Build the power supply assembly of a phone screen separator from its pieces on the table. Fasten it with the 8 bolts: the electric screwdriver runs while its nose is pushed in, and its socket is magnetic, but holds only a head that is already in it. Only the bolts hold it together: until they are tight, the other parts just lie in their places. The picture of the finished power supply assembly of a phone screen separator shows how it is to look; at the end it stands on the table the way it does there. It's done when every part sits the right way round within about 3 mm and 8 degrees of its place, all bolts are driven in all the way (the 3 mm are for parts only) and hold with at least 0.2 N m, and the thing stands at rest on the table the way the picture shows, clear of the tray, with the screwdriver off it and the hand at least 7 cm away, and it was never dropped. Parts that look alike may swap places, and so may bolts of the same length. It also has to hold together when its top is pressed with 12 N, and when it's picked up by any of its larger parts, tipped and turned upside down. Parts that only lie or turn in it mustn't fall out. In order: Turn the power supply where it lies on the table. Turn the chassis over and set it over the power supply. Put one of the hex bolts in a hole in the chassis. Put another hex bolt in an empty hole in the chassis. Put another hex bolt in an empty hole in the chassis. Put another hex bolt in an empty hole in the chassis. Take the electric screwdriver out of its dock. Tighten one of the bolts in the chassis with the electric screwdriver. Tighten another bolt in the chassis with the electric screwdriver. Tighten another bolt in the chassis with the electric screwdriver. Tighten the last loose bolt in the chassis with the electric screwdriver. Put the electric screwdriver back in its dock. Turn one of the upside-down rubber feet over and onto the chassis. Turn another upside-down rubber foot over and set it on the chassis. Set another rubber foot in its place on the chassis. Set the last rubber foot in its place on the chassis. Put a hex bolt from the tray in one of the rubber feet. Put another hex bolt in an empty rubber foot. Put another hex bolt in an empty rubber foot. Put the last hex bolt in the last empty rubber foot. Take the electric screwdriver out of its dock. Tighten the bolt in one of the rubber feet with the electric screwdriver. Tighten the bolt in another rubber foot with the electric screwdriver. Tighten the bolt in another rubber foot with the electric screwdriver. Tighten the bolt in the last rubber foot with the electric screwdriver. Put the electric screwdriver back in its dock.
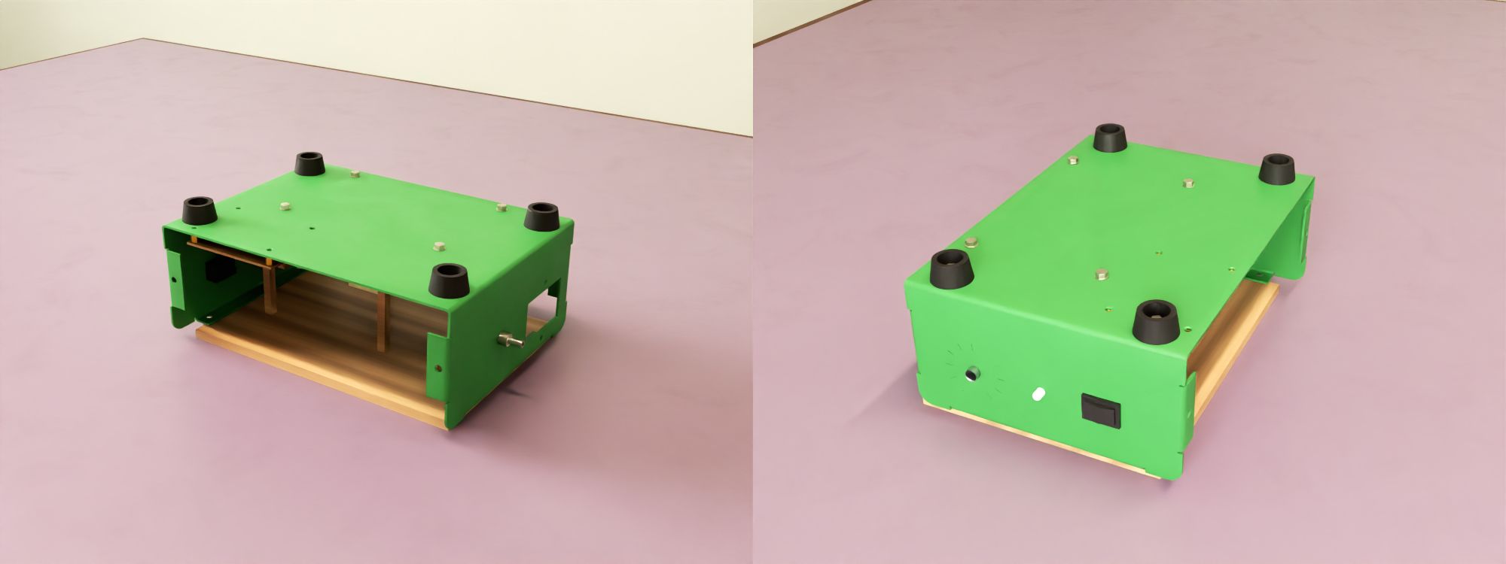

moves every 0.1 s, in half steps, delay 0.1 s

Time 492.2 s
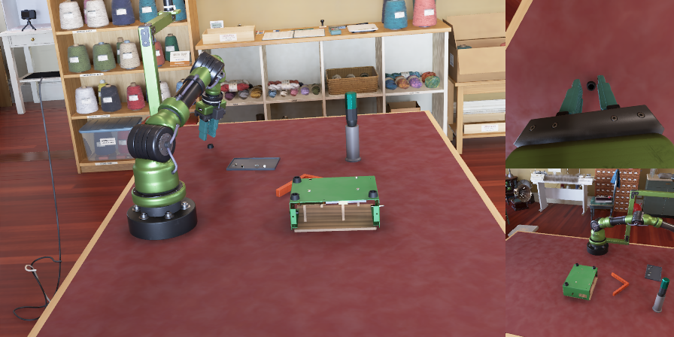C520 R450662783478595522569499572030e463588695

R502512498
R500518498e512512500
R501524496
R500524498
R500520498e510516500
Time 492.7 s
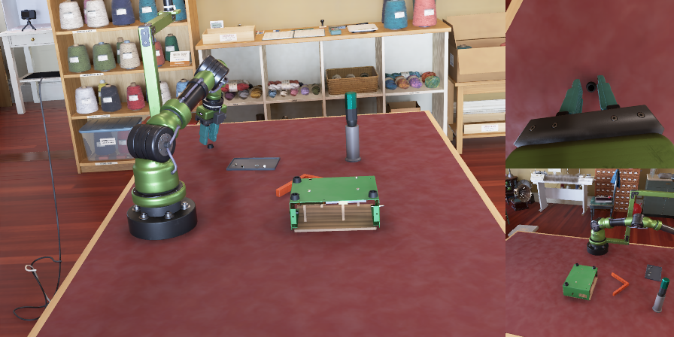C520 R450666783478595522569499572030e466591695

R500514500
R500510500
R500506502e508510499
R500504500
hold
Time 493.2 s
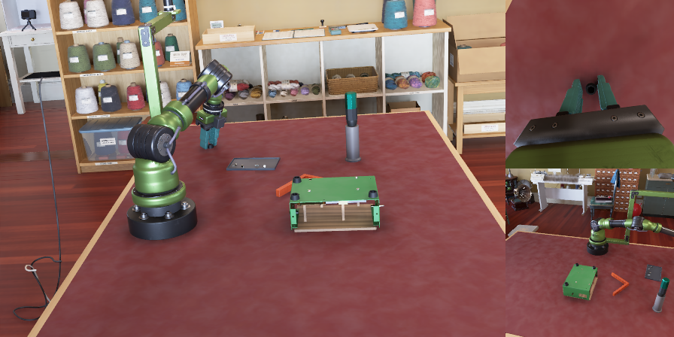C520 R450669783478595522569499572030e468594695

hold
hold
hold
hold
R500500500500500500469
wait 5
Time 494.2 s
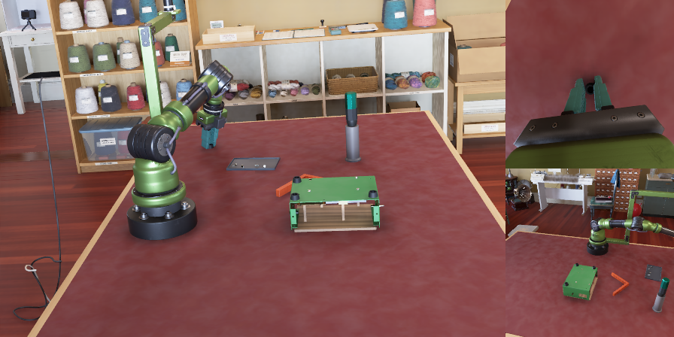C520 R450669783478595522569499572020e468594695

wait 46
R500496500
R500490500
R505478497500502500500
R509468491500504500500
R520462477498508500500
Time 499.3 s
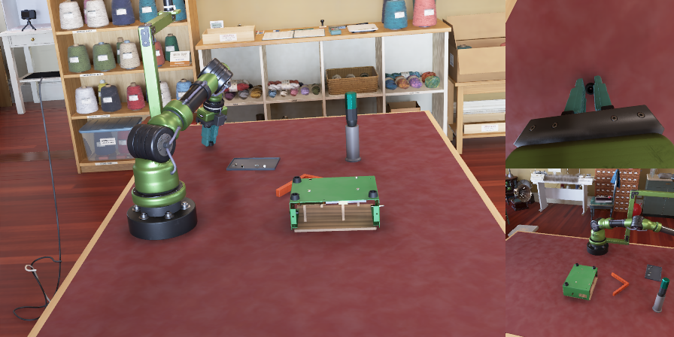C520 R451666782478595523570499571019e469593694

R531464456496514499500
R548470435494520499500
R559480420494526499500e541444433
R564488413494528499500
R564488411494528499500
